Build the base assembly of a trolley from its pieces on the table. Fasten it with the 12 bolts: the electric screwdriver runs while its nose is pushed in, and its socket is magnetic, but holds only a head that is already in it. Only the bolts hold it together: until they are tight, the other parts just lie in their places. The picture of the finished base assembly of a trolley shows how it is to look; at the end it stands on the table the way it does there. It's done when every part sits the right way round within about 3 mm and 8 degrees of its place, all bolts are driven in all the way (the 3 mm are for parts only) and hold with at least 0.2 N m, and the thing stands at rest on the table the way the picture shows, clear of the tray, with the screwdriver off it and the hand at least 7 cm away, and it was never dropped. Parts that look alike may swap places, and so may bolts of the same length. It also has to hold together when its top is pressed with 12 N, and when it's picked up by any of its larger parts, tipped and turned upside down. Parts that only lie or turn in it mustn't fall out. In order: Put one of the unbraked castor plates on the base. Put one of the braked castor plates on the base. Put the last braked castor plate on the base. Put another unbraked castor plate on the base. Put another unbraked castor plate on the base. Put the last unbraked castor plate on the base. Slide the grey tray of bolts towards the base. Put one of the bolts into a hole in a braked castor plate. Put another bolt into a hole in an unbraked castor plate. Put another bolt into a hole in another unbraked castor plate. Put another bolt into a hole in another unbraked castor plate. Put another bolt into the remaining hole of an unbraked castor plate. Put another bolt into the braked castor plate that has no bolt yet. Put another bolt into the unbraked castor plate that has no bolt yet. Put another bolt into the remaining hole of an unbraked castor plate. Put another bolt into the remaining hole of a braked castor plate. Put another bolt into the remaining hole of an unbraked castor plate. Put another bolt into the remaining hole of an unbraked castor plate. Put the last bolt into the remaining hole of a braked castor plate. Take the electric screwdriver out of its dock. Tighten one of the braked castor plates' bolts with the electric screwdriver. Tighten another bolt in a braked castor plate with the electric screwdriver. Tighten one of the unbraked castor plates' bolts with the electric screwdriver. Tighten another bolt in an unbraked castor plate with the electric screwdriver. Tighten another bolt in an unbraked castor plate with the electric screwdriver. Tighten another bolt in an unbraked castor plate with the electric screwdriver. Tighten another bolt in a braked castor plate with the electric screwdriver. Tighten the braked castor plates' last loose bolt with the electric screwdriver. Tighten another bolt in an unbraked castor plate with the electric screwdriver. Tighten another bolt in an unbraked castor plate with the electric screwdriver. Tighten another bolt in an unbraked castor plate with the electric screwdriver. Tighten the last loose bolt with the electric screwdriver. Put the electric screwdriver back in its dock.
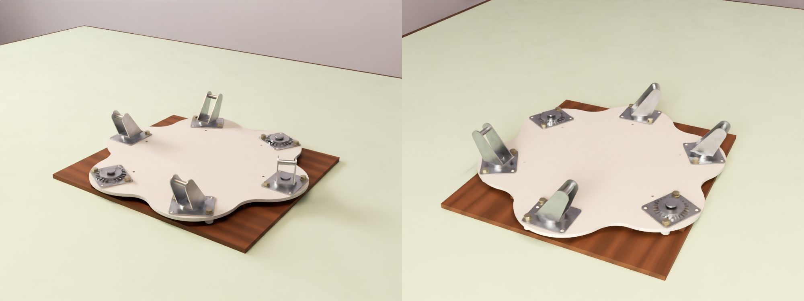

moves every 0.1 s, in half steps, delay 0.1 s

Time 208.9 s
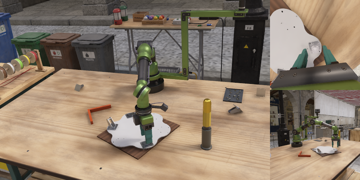C527 R492680496502600500528500404053e499604572

R557460524504498489500
R575476534506496485500
R586488538507496483500
R592494540507496483500
R593498543507498483500e512474520
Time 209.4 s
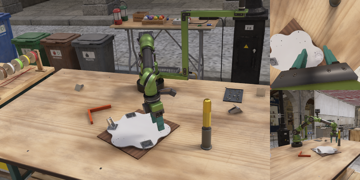C527 R511672504514599504531500405056e504595577

R595500543507496483500
R593498543507496483500
R597498544507496483500
R596500546507496483500
R596500546507496483500
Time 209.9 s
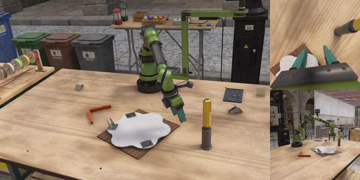C527 R536672515529595511534500406056e508590582

R596498546507498483500
R597496544507498483500
R597498544507496483500
R595498543507496483500
R593500543506496485500
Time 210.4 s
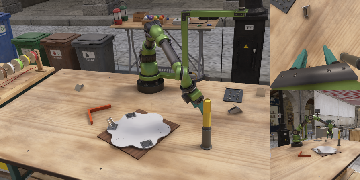C527 R562672527543589517537500407056e513588584

R595500543507496483500
R595500543507496483500
R592498540507498483500
R591498542507498483500
R585504540507496483500
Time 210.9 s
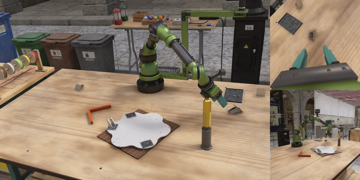C527 R587671539554580524540500408056e519590583

R580514538508496486500
R569528533508498486500
R556536528505498487500
R540536520504498489500
R525530512503498493500
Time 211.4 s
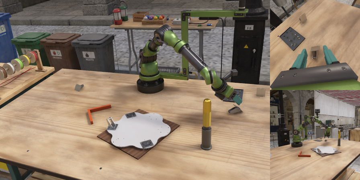C527 R606678548563571530543500410056e524597579

R512522507
R505512504
hold
hold
hold
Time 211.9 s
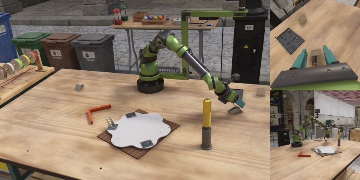C527 R608682549565570531543500410056e525599578

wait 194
R500504500
R499508502
R499512502
R500514500
R500514500
